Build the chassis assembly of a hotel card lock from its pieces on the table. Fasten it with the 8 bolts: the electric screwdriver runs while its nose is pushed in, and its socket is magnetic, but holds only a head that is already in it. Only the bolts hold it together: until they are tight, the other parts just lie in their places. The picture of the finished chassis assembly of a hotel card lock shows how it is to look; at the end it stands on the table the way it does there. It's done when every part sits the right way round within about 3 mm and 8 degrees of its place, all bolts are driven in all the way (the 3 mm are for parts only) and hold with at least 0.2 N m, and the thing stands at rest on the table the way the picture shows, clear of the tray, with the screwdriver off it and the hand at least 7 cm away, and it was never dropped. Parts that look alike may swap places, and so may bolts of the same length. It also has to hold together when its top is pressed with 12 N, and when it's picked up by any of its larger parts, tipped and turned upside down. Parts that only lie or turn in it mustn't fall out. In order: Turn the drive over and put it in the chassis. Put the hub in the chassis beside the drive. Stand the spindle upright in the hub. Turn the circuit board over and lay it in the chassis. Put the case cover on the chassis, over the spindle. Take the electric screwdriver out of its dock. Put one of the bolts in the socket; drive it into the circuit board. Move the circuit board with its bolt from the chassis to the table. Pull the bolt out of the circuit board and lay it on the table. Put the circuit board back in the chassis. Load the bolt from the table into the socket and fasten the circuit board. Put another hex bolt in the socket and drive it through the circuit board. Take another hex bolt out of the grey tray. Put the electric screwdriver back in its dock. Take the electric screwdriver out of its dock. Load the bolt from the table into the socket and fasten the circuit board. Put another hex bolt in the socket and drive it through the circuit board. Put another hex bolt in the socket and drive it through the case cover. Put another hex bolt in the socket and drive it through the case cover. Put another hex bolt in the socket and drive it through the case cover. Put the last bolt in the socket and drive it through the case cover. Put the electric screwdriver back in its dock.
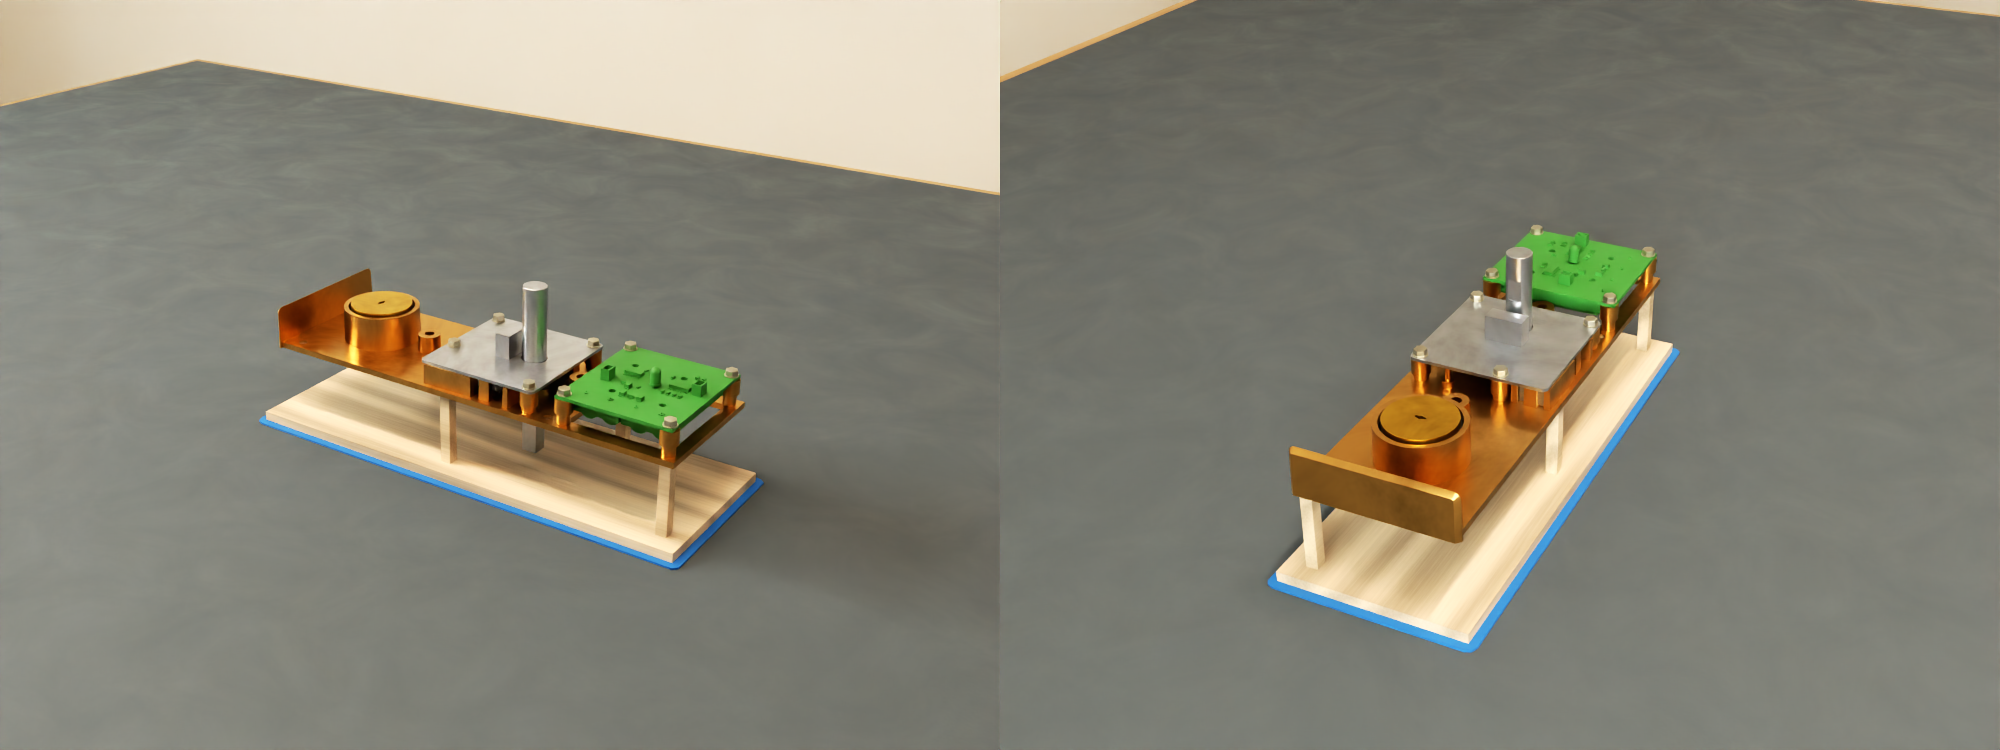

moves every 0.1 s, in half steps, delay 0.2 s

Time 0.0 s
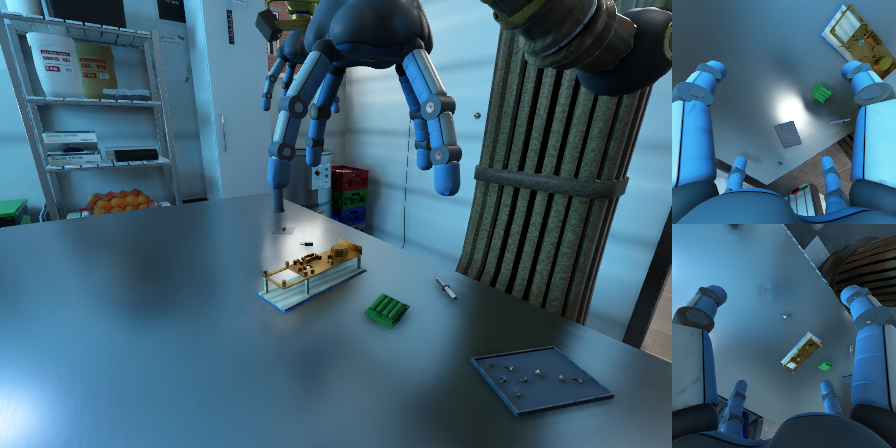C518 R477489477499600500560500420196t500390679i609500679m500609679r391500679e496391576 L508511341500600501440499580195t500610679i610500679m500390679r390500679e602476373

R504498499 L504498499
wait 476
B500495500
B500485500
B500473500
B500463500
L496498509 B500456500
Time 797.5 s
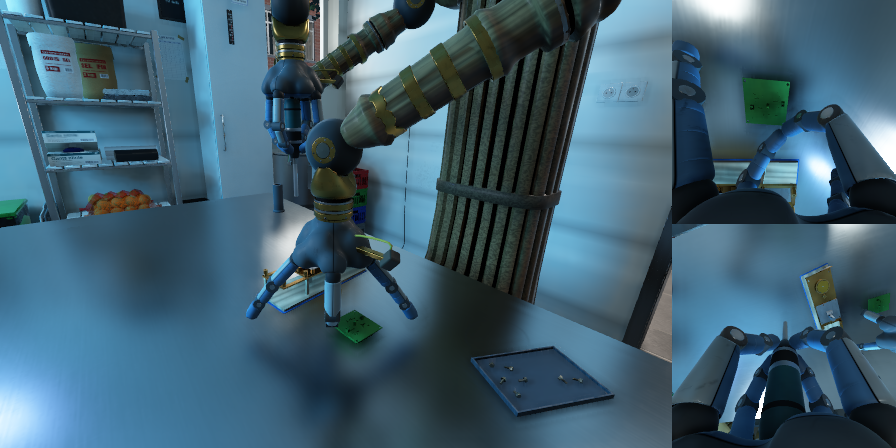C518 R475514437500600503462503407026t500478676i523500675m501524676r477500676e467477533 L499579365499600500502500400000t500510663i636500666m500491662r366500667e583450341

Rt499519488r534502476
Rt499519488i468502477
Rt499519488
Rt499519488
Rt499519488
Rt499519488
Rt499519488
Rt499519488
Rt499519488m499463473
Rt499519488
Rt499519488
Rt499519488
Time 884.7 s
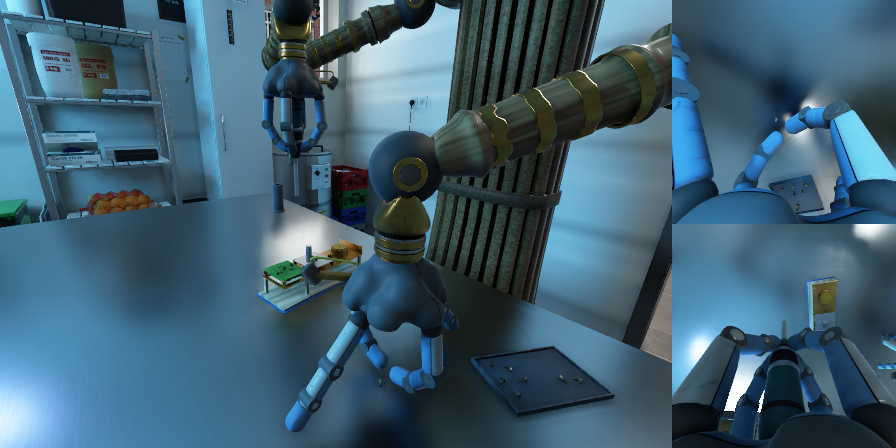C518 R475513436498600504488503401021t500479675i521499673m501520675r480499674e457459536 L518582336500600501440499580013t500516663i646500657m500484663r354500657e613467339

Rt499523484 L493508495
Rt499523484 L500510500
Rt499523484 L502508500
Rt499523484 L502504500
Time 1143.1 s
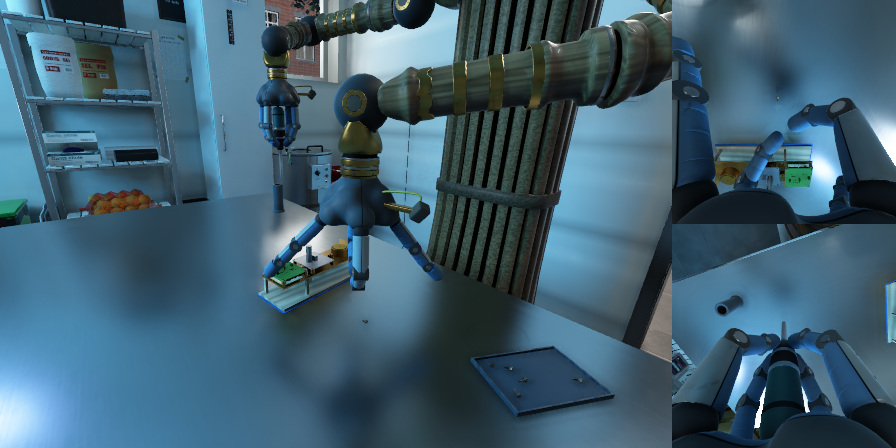C518 R456515502500600502464502407025t500479678i521500678m500523678r477499678e469415598 L510564370500600499495499400009t500519660i641500662m500490660r356500659e608472343

R529494409498484500500t498527483 L508498500500536502500t500494497i492500506m500508494r508500506e496482489
R531492406498482500500t498527483 L508496498500536500500t500496499i496500503m500505496r508500505
R529490407500482500500t498527483r539499473 L506496499500536500500t500497499i499500501m500503497r508500505
R531496408500484498500t498527483 L510502500502536500500t500502505i517500486m500489507r489500492
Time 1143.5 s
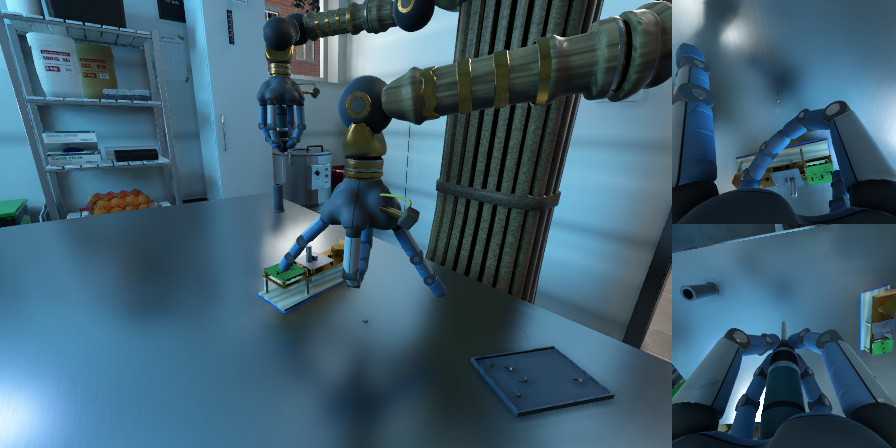C518 R461514482499600501476501403025t500479678i521500678m500523678r477499678e458417580 L511564370499600499467499406000t500512657i630500670m500497655r365500666e608467340

R527492409498484500500t498527483 L507496497500536500500i516500487m500489507r485500489
R529492411498482500500t498527483e473508403 L508496498500536500500t500502504r487500490
R527494411498482500500t498527483 L508498500500538500500
R526494411498484500500t498527483 L508498500500538500500
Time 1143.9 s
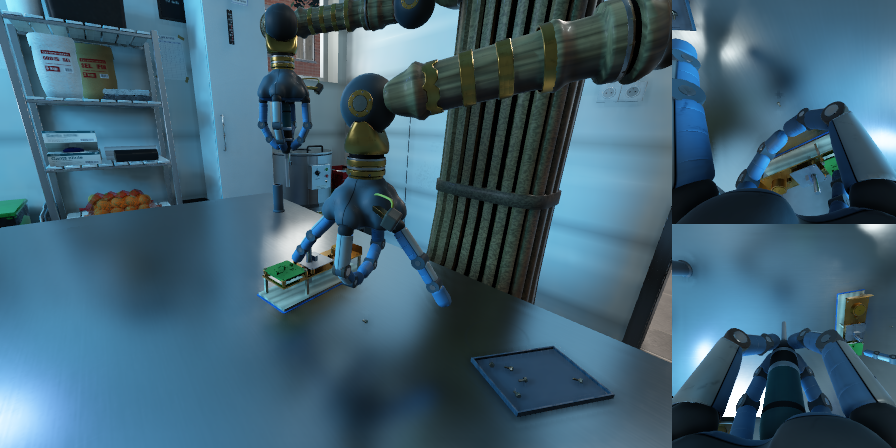C518 R467514461500600501489501401025t500479678i521500678m500523678r477499678e451420559 L512564369499600499442499419006t500514662i643500660m500488661r357500660e607464339

R525494422498486500500t498527483e489506411 L508498500500536500500
R522494435498488502500t498527483 L508496498500536500500
R516494454498492502500t498527483 L506496499500536500500
R511494473498494500500t498527483 L506498501502536500500
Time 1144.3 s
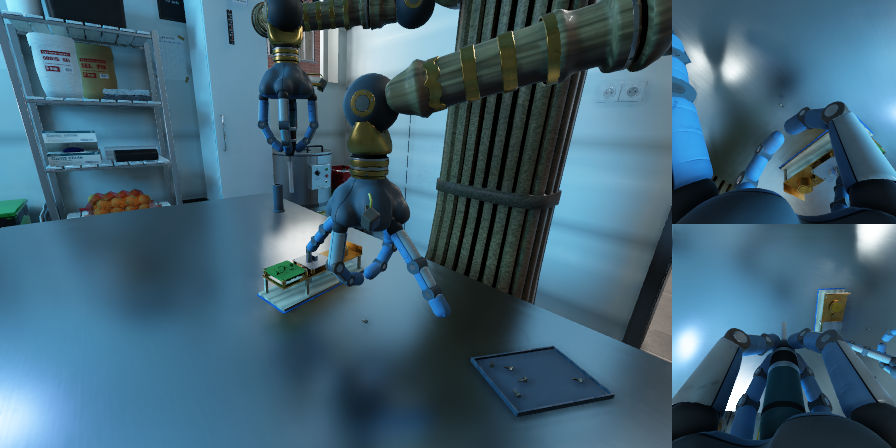C518 R472513443500600501501501400025t500479678i521500678m500523678r477499678e448421540 L513564369499600499421499439009t500514663i646500658m500486662r355500658e607460337

R504494489t498527483 L506498501502536500500
Rt498527483m500461472 L506500501500534502500
Rt498527483 L506508501500530502500
Rt498527483 L506518501500522500500
